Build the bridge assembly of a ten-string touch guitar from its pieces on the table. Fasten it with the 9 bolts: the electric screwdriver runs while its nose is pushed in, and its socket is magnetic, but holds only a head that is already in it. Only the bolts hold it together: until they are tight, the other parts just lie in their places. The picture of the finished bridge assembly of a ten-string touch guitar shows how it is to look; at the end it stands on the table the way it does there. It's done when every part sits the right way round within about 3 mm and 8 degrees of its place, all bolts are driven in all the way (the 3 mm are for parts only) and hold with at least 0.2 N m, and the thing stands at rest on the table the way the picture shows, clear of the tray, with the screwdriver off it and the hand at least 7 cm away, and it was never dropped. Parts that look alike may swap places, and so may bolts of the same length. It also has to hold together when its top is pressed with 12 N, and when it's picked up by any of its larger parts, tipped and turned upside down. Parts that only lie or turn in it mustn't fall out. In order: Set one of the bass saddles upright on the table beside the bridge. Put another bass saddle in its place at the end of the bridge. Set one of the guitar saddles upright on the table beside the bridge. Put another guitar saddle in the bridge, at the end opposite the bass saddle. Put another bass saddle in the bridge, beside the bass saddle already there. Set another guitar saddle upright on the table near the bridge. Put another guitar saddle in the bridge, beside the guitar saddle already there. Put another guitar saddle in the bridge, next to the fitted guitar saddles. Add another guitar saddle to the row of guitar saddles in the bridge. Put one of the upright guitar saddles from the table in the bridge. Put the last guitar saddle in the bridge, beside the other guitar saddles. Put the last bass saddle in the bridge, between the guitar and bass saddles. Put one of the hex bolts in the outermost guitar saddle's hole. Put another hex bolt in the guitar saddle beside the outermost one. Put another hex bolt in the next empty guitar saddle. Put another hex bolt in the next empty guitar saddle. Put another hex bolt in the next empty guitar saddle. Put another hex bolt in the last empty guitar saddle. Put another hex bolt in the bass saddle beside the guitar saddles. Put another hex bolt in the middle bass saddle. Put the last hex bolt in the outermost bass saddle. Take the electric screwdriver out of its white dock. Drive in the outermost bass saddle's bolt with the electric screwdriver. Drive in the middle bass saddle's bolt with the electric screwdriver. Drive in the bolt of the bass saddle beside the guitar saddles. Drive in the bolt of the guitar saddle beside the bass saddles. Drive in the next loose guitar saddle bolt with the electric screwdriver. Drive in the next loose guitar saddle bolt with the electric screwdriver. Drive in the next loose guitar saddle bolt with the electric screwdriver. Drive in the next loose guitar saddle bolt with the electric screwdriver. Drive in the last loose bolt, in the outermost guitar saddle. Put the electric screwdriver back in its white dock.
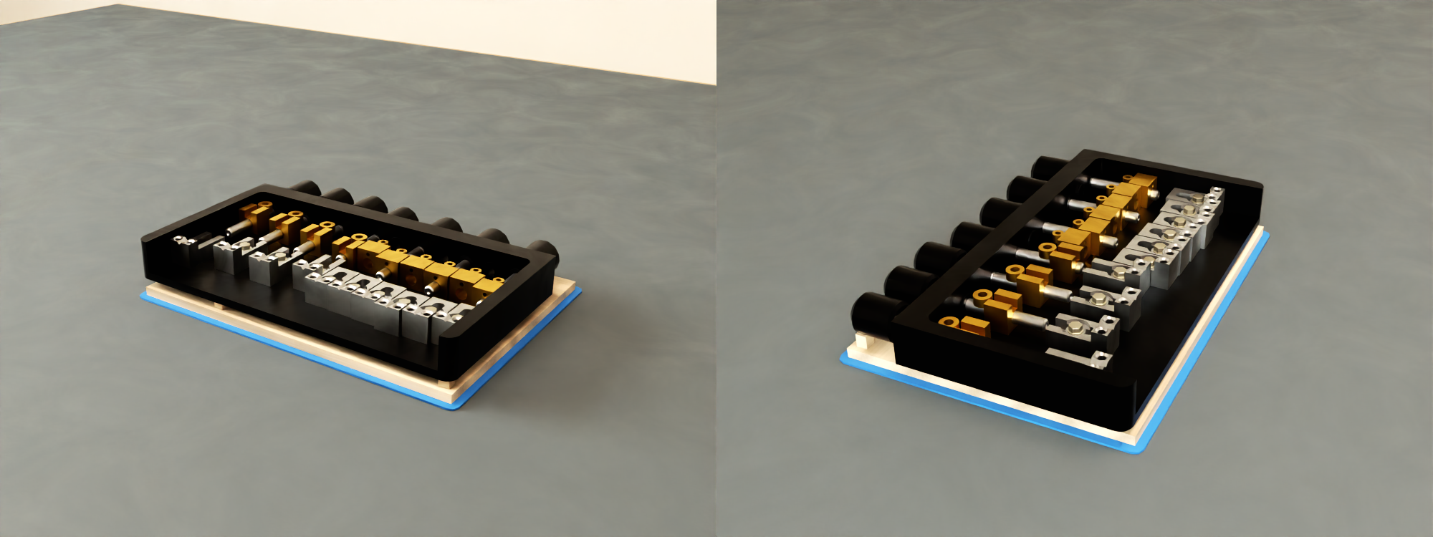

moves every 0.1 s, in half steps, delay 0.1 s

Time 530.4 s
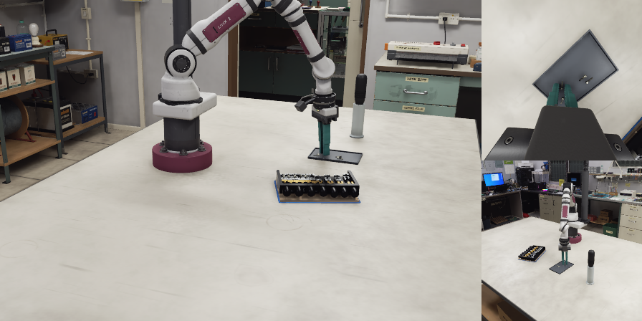C520 R566634642508600504538500407011

R490490497
R489494495
hold
hold
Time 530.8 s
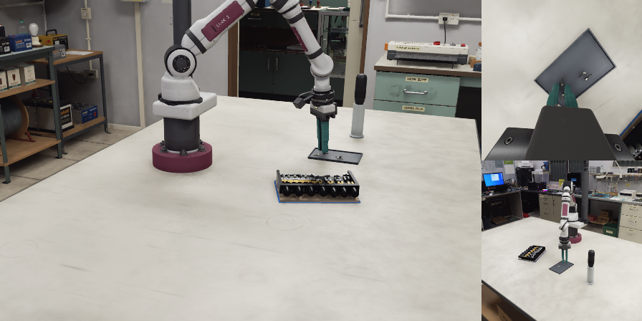C520 R565631641508600504538500407011

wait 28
R500502500
R500510500
R500516500500502500500
R500512500
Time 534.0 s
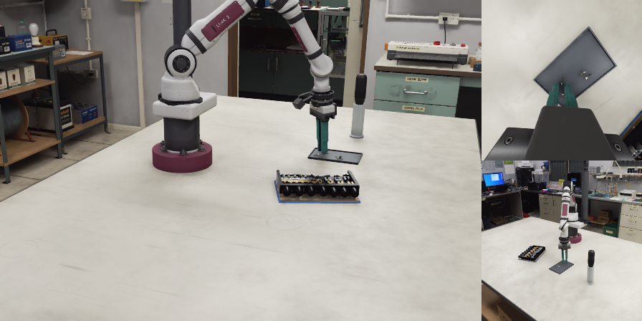C520 R565632641508600503538500407011

hold
hold
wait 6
R500500500500500500489
hold
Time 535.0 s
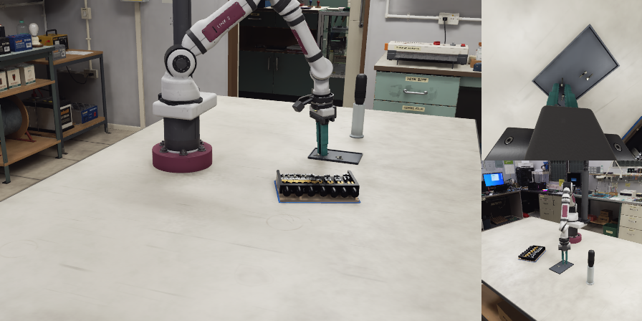C520 R565634641508600503537500407011

hold
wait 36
R500498500
R500484500
R500468500
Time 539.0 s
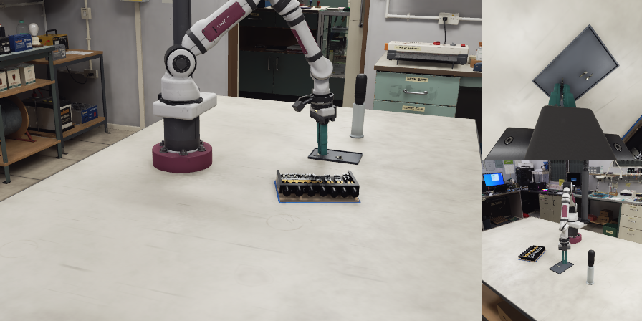C520 R565633641508600503537500407006

R503446490492496500500
R507432477483492501500
R512432453470486503500
R515440431455480505500
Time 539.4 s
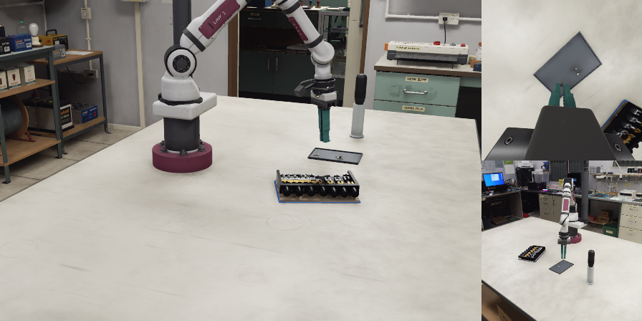C520 R566621638508600496541493409006

R513452414445478510500
R512464405442478518500
R507476400442480526500
R504482397442480533500
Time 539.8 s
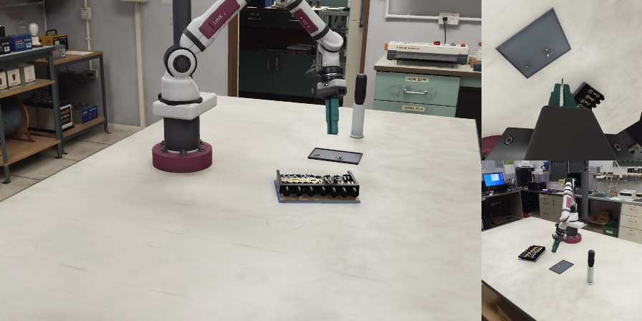C520 R568612619502592461557467425006

R500488398446482540500
R493496398449486545500
R488502400453490551500
R485506404458494556500
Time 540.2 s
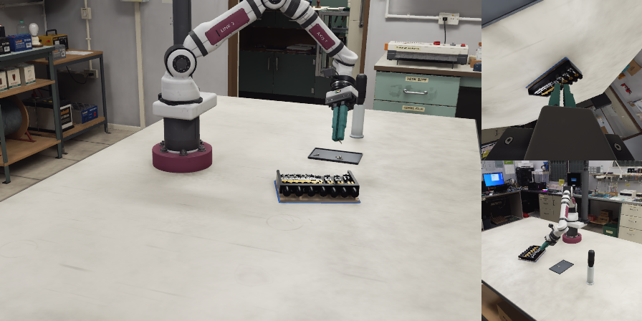C520 R567610598483569430576464446006

R481512411464498556500
R478516420471500556500
R480518433477502549500
R481522444483502543500
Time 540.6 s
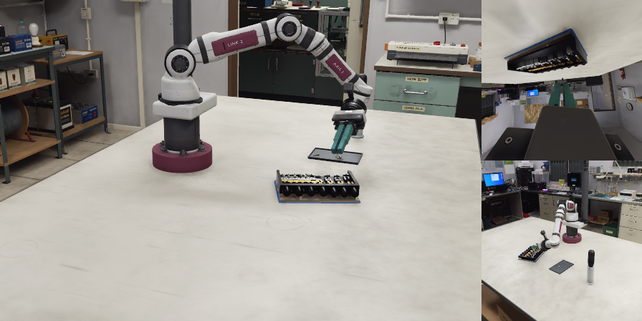C520 R563613580461539417587486452006

R486526462489502530500
R492528477492500519500
R497520489497500510500
hold
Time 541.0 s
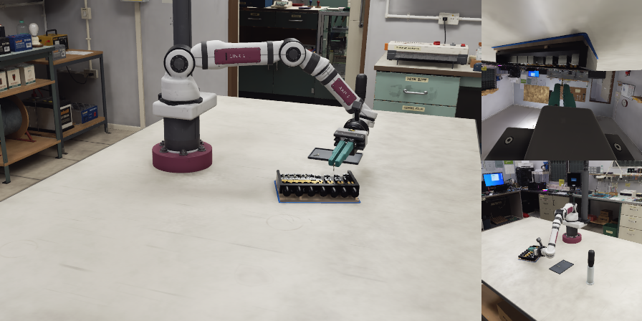C520 R561618573453524415587500452006

hold
R500500500
hold
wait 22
R493500504
